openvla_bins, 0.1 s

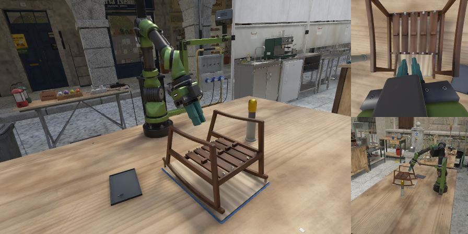R 78 12 600, 41 91 7, -69 36 -63, 14. Camera 416, -9 -93 -35

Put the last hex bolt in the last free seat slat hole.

116 122 122 138 147 132 68
